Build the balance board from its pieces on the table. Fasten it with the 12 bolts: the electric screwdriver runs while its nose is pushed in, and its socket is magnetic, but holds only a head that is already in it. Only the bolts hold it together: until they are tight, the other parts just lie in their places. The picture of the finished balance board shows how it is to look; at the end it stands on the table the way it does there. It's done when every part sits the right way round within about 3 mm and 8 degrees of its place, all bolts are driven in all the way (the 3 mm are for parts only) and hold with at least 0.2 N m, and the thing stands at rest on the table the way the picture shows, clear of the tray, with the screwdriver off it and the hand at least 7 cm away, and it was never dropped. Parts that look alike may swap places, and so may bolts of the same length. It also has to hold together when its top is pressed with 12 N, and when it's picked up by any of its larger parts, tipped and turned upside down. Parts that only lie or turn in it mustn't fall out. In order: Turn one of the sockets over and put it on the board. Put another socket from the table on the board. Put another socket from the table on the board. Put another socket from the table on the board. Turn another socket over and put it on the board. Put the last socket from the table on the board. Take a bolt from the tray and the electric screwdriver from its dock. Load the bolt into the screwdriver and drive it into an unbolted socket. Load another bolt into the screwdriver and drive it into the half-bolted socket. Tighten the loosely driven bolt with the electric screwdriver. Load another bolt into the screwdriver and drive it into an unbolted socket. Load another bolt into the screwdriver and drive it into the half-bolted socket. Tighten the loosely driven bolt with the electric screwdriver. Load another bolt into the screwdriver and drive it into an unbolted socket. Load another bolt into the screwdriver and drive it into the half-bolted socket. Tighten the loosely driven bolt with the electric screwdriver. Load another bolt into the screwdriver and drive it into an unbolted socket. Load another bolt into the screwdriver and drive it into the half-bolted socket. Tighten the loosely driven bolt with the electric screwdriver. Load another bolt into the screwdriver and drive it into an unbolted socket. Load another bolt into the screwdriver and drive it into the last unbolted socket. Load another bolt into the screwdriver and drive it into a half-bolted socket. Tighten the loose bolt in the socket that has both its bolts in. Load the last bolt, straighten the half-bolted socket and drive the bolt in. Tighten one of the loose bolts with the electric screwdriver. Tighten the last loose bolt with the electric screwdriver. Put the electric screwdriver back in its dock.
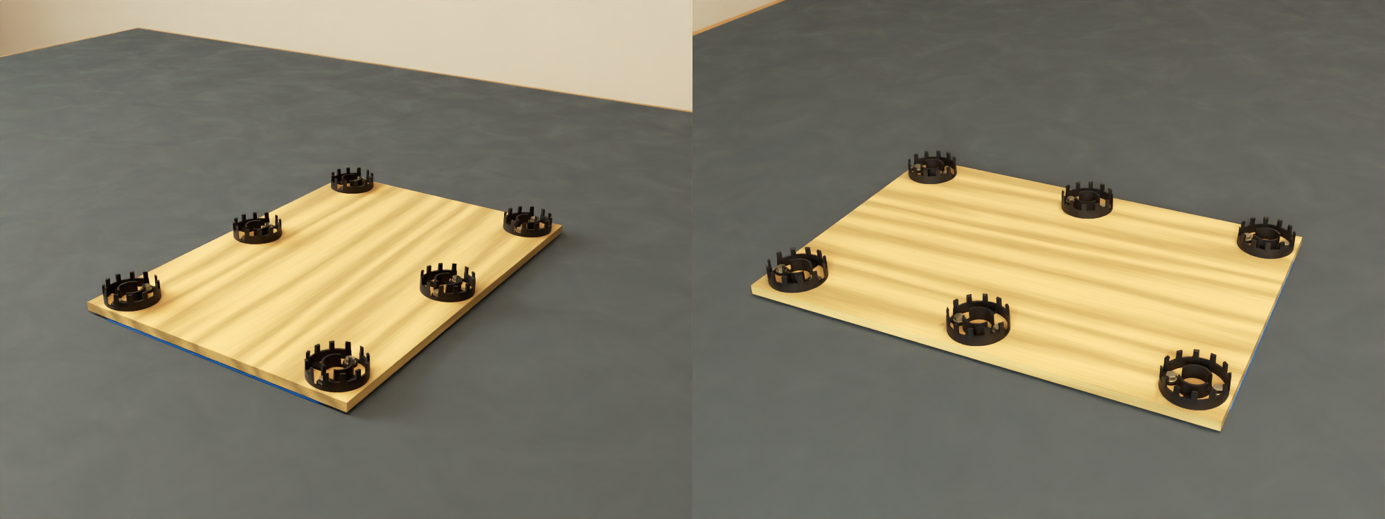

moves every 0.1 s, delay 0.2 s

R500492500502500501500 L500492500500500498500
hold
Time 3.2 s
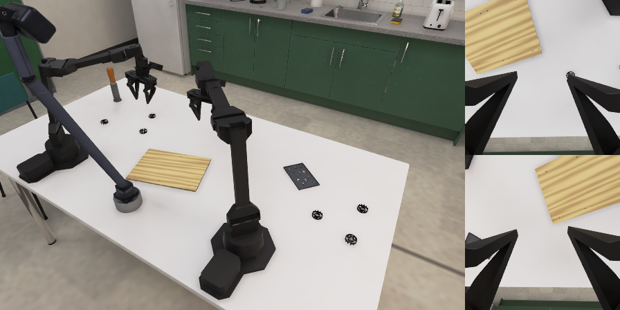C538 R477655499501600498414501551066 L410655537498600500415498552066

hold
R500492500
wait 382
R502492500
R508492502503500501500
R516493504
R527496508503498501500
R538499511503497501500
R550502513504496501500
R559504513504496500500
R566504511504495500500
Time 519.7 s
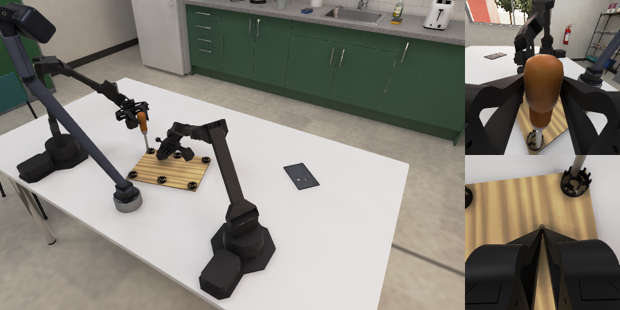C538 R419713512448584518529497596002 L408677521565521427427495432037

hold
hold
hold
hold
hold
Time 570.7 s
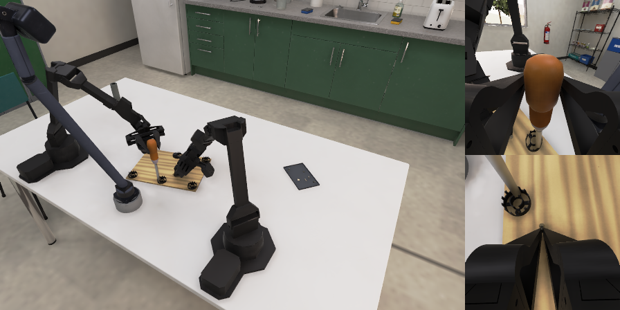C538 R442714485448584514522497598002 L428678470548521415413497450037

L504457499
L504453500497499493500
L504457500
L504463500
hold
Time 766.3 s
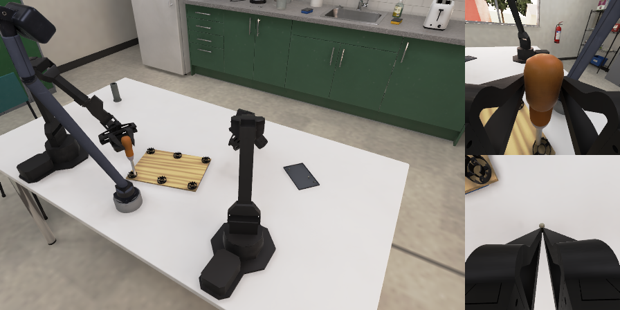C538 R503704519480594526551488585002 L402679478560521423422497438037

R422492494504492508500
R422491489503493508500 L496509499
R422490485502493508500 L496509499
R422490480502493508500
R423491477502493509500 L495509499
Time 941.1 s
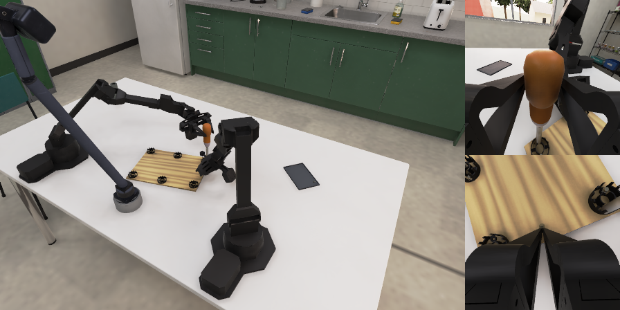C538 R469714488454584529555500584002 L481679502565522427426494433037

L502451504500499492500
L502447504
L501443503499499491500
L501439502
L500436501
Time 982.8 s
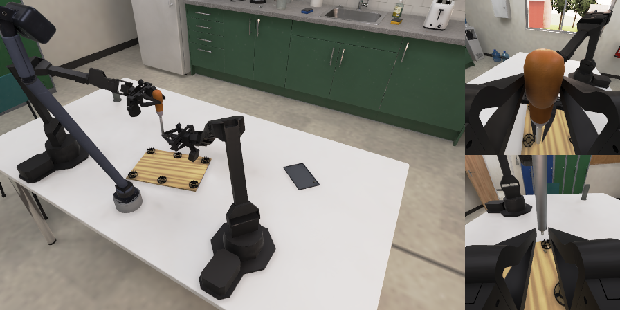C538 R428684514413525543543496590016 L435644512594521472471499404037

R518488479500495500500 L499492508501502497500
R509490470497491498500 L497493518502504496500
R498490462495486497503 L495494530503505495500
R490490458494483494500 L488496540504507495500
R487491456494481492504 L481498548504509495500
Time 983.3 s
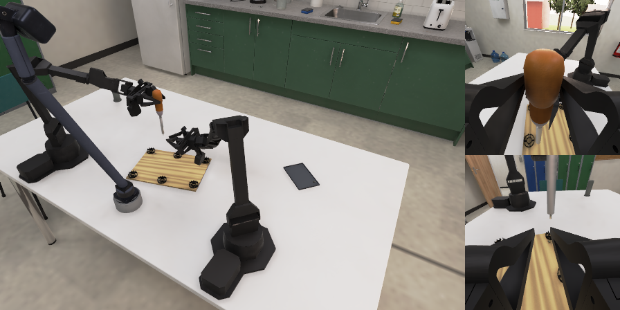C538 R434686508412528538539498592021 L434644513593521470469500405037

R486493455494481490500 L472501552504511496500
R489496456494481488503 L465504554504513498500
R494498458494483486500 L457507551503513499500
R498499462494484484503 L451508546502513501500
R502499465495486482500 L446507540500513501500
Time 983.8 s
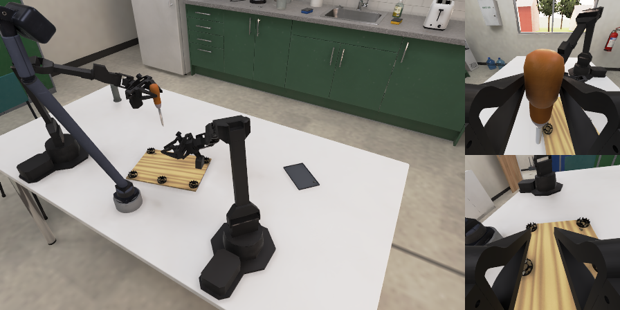C538 R431689490411544510516510598031 L425647533589520458456506410037

R506500468496487481504 L442506535498513503500
R510501471498489480500 L440505530497512503500
R514501475499490479503 L440504526496511503500
R517500479500492479500 L444502520495510503500
R519498483502494478504 L451501515495508502500
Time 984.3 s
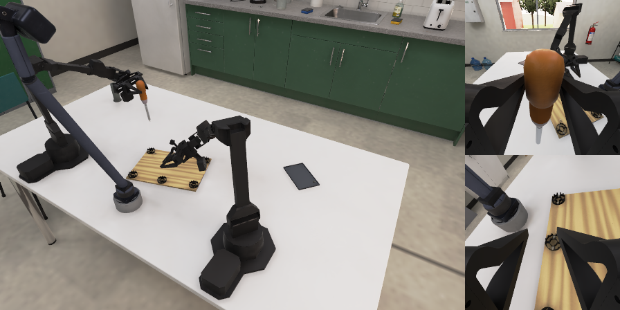C538 R434695475426567490504520598040 L404652548580523444442502418037

R521497489504496478500 L462498510496506501500
R522495493505497477503 L474496506497504500500
R524494498507498477500 L485495503
R526491502508500477504 L493495501499502499500
R527488506511501478500
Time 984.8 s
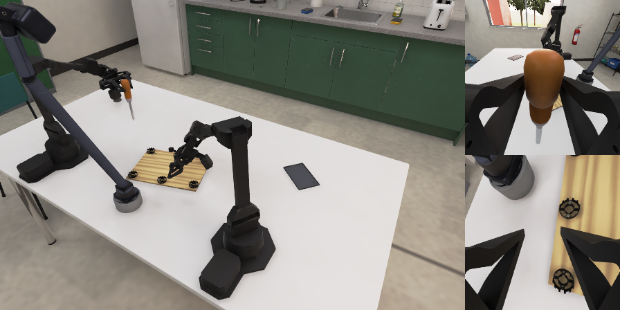C538 R442700469450585484505522598048 L388654554573523436435494424037

R528486509512502479500
R527487511513503480500
R526490511513503481504
R522496511512503484500
R516504510510502487500
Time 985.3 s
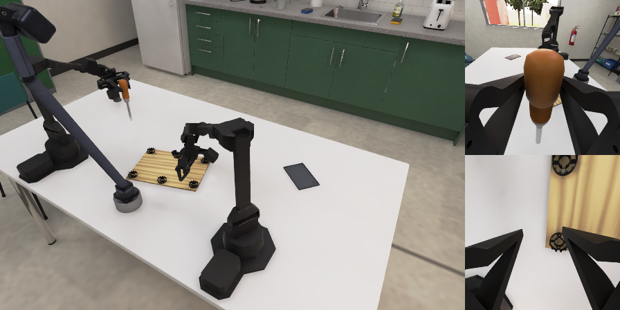C538 R454700469480598492513511599052 L386654554572523434434493425037

R511510508508502492500
R506514505506501495500
R502515502
R500512501
R499507500
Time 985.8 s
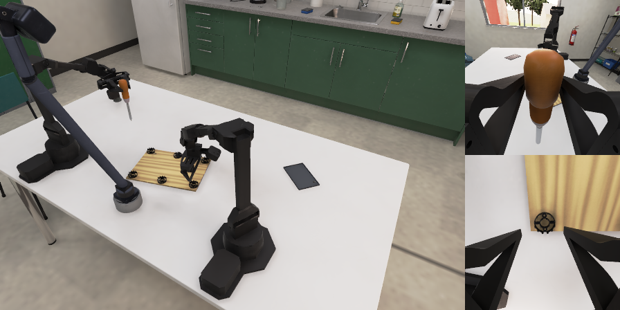C538 R461703472497600503518497598056 L386654554572523434434493425037

hold
R498500500
hold
hold
hold
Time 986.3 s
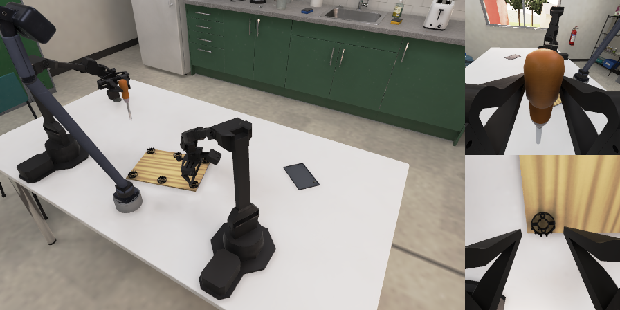C538 R462707472498600504518496598056 L386654554572523434434493425037

hold
hold
hold
hold
hold
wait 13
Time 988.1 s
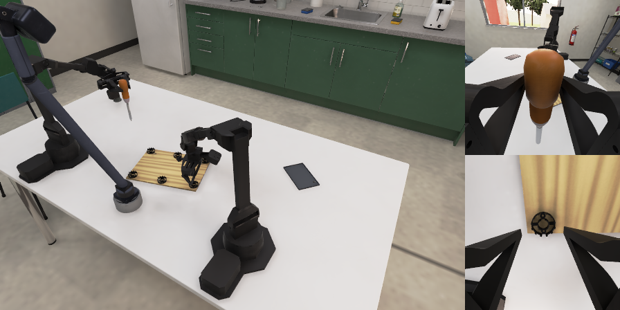C538 R462707472498600504518496598056 L386654554572523434434493425037

hold
hold
hold
hold
hold
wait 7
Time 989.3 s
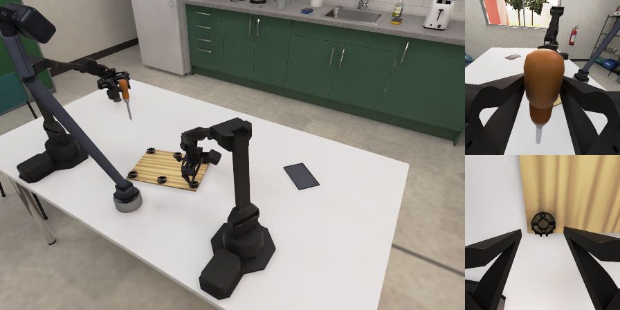C538 R462707472498600504518496598056 L386654554572523434434493425037

hold
hold
hold
hold
hold
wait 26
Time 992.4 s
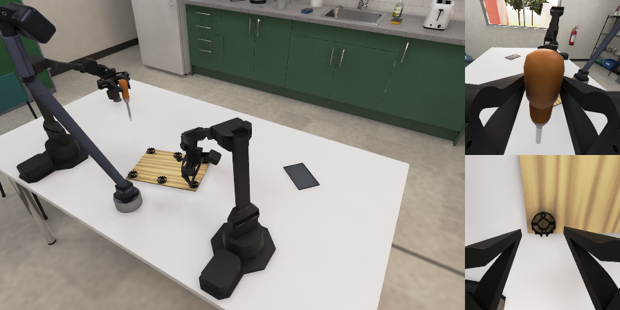C538 R462707472498600504518496598056 L386654554572523434434493425037

hold
hold
hold
hold
hold
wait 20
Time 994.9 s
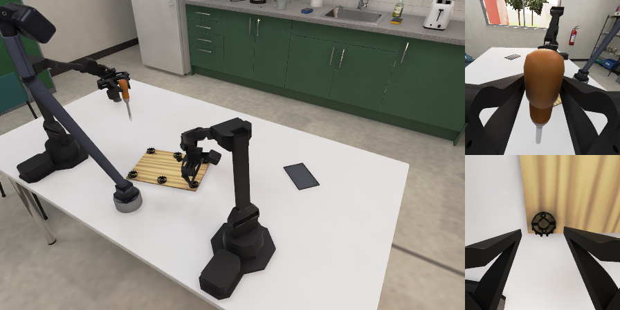C538 R462707472499600504518496598056 L386654554572523434434493425037

hold
hold
hold
hold
hold
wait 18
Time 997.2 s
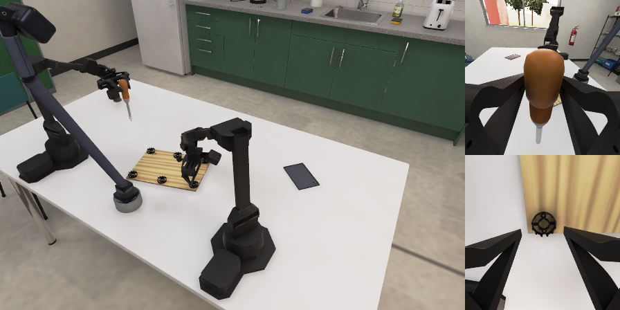C538 R462707472499600504518496598056 L386654554572523434434493425037

hold
hold
hold
hold
hold
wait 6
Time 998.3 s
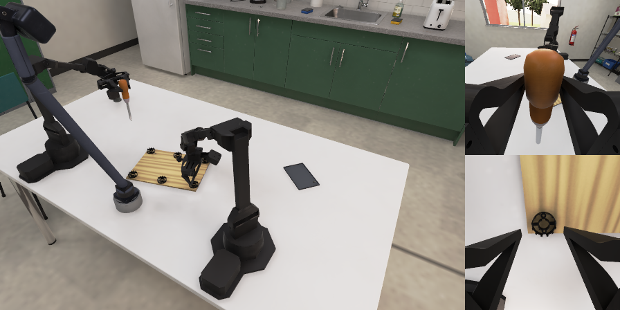C538 R462707472499600504518496598056 L386654554572523434434493425037

hold
hold
hold
hold
hold
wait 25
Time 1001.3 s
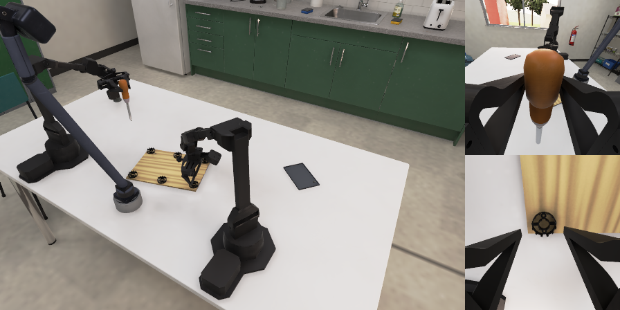C538 R462707472499600504518496598056 L386654554572523434434493425037

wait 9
R498498502
R500501502
R500505502501500500503
R501508501500500500500
R501510501500500500493
R500512502500500501500
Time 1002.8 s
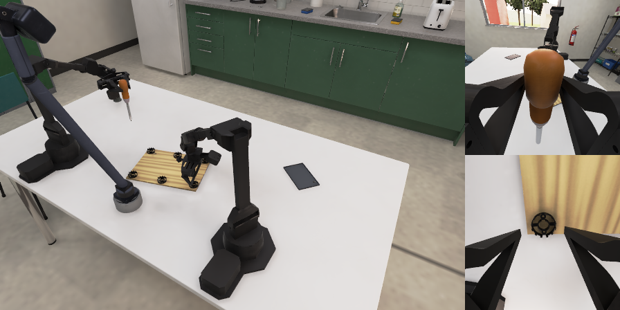C538 R462708472499600504517496598059 L386654554572523434434492425037

R500512502501500501497
R500510503
R500507503
R500504503
hold
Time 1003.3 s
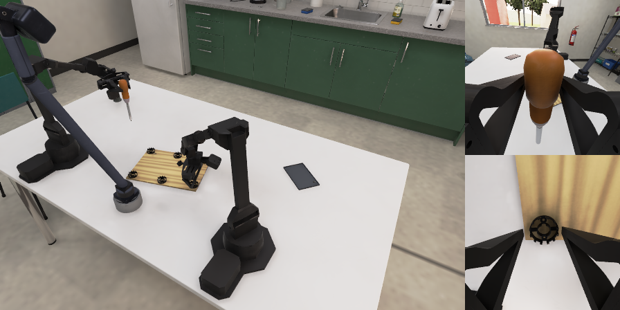C538 R462713472498600504517496598050 L386654554572523434434492425037

hold
R501499502
R501499502500500501470
hold
hold
hold
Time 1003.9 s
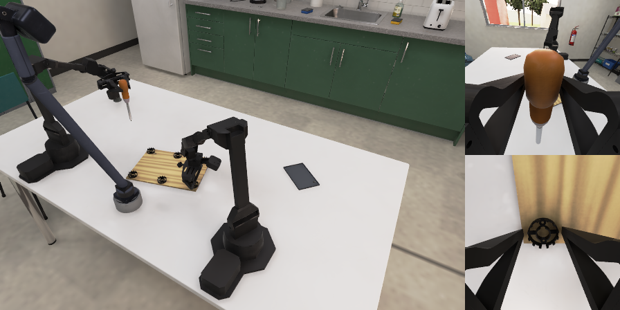C538 R461714472498600504517496598050 L386654554572523434434492425037

hold
hold
R501498502501500500490
R501498502501500500490
R501498502501500500490
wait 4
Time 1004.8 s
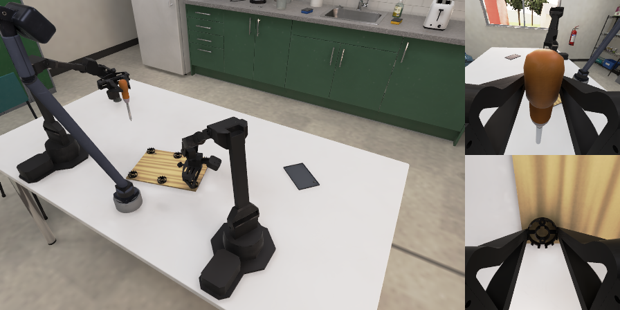C538 R461714472498600504517497599038 L386654554572523434434492425037

hold
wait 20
R499492505502500501500
R497485508503500502500
R498478509
R498470510
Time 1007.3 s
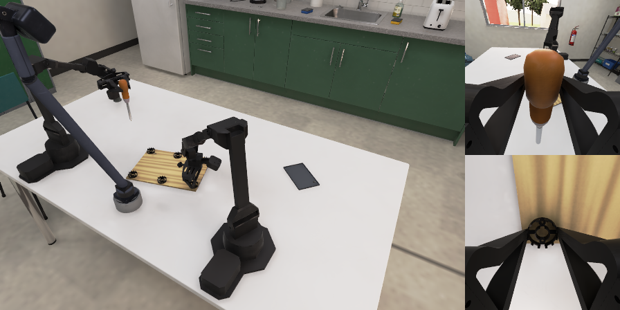C538 R462714472498600504517497599038 L386654554572523434434492425037

R499464510504501503500
R500460510
R500462510
R500465509503501503500
hold
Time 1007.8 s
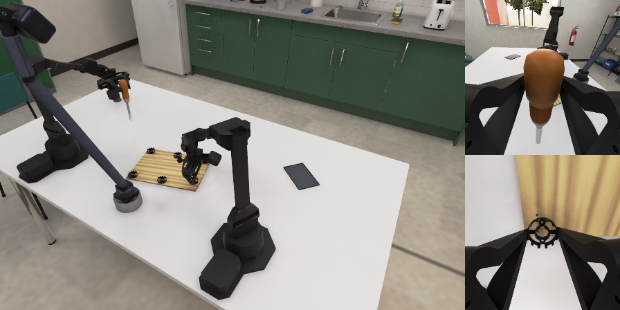C538 R462707473498600504517497598038 L386654554572523434434492425037

R499482507
R499492505502500502500
R499498502501500501500
R499499502
hold
hold
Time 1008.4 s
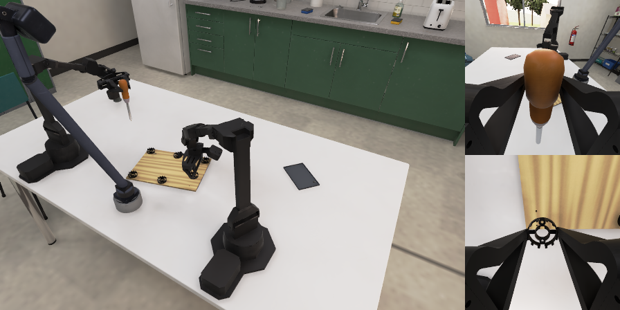C538 R462703474497600504518497598038 L386654554572523434434492425037

hold
hold
hold
hold
hold
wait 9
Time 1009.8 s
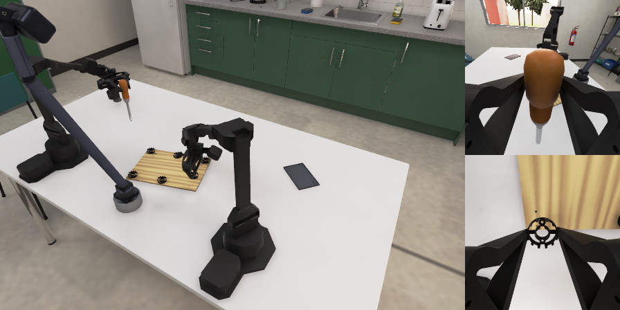C538 R462703474497600504518497598038 L386654554572523434434492425037

R500498501
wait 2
R499499501
R499500501
R498504500
R498509500
R497513499
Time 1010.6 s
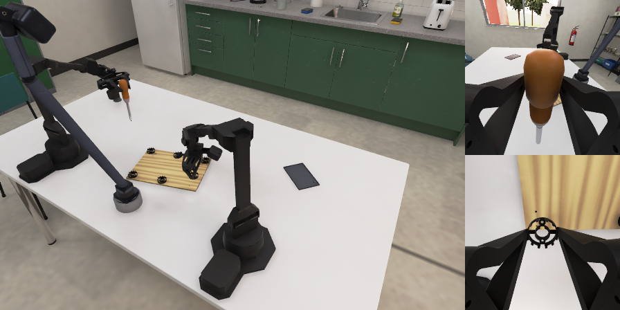C538 R462703474497600504518497598038 L386654554572523434434492425037

R496516498
R495516497
R494514496
R494511496
R495507497
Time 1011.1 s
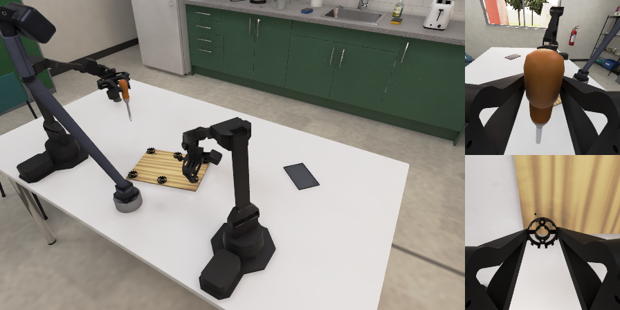C538 R462709473497600504518497598038 L386654554572523434434492425037

R496504497
hold
hold
hold
hold
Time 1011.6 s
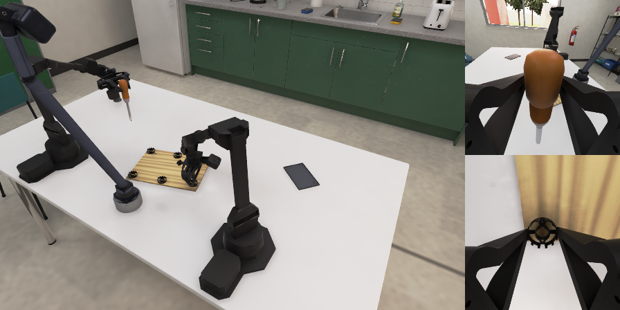C538 R461712472497600504518497598038 L386654554572523434434492425037

hold
hold
hold
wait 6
R498500499
R497501498
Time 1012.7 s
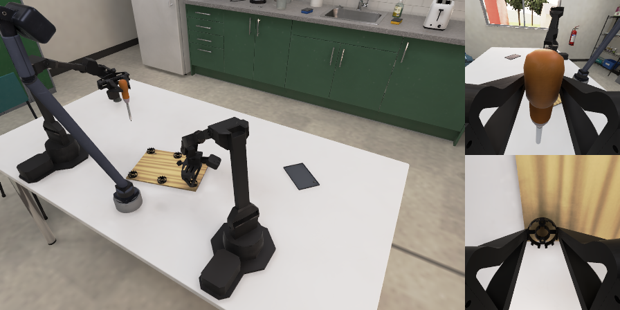C538 R461712472497600504518497598038 L386654554572523434434492425037

R497502497
R496503497
hold
R497502499
R498501500
hold
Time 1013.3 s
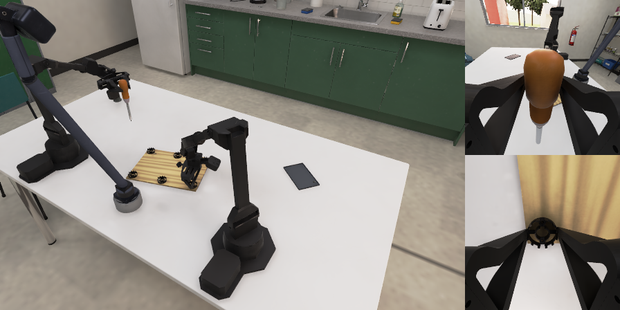C538 R461714471497600504518497598038 L386654554572523434434492425037

R498500500
hold
hold
hold
hold
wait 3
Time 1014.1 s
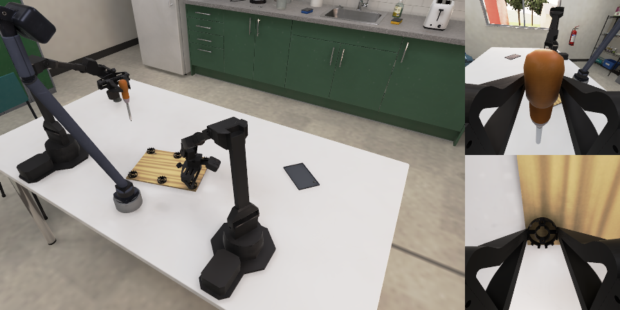C538 R461714471497600504518497598038 L386654554572523434434492425037

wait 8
R498499500501500500514
R498499500501500500504
hold
hold
R499498500500500500509
hold
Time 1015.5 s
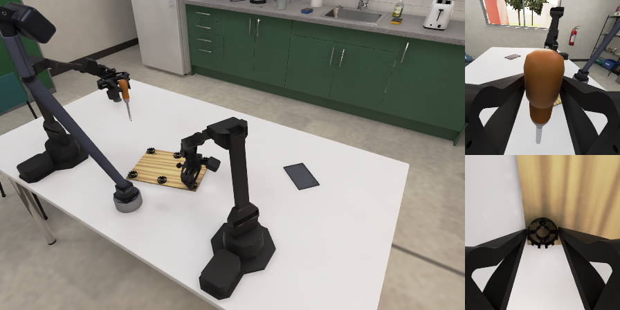C538 R461714471498600504518497598041 L386654554572523434434492425037

hold
R499499504
hold
hold
hold
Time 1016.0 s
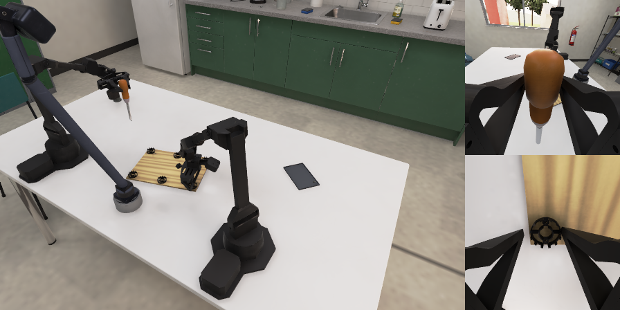C538 R460714470498600503518498598050 L386654554572523434434492425037

hold
hold
hold
hold
hold
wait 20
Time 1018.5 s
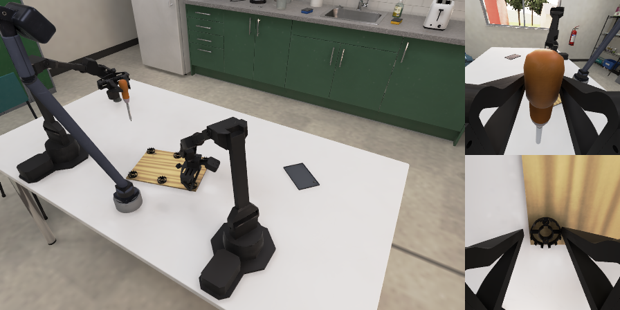C538 R460714470498600503518498598050 L386654554572523434434492425037

hold
hold
hold
hold
hold
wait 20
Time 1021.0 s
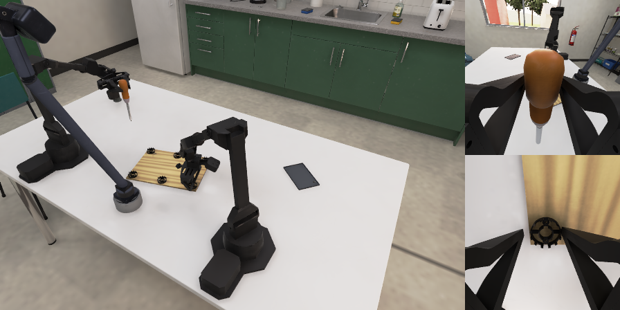C538 R460714470498600503518498598050 L386654554572523434434492425037

hold
hold
hold
hold
hold
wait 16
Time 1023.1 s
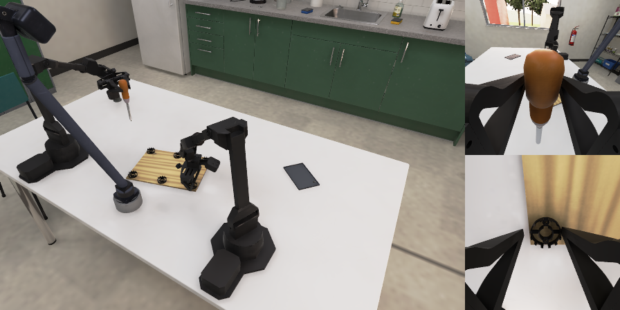C538 R460714470498600503518498598050 L386654554572523434434492425037

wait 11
R499498504
R498491506503500502500
R497482507504500503503
R497475508
R496468509504498503500
R493465512504495503500
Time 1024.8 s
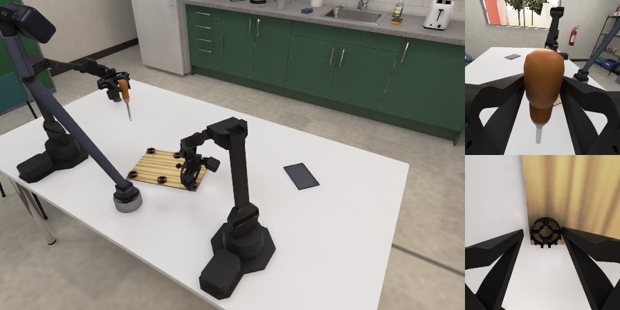C538 R460714470498600503518497598053 L386654554572523434434492425037

R490465515504491503500
R487471518504486502500
R485478520503482502503
R483484522504479502500
R481488523503477502494
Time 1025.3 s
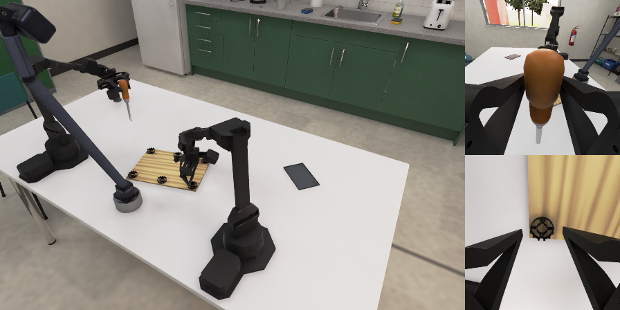C538 R458705473497600504507496600053 L386654554572523434434492425037

R480489524504476502500
R479488525504475502492
R479489525505475502500
R479489526505475502500
R480490525506476502500
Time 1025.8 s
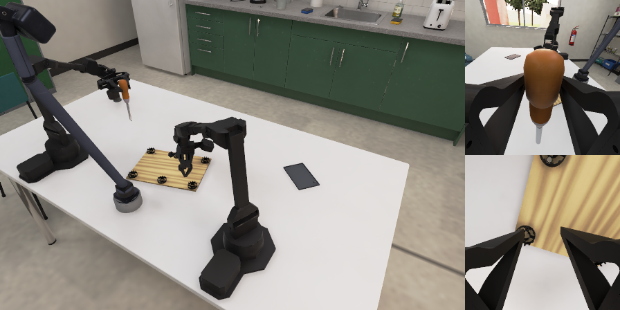C538 R453703480495600505477494597047 L386654554572523434434492425037

R480490524506476502496
R481490523506475502500
R480489523506475502500
R481489523506475502500
R481489523506476501496
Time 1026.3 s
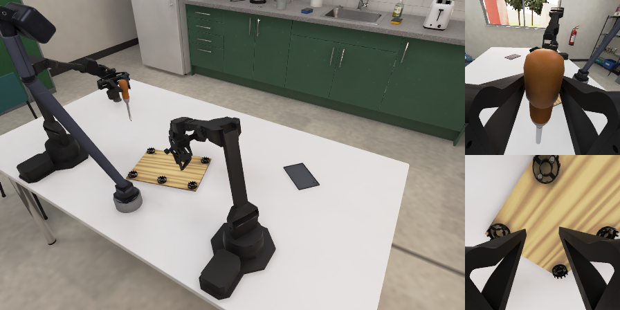C538 R446702489491599508442488581043 L386654554572523434434492425037

R482488523506476501500
R482488523506475501500
R481488522507475501500
R480488522507475502495
R480489522507476502500
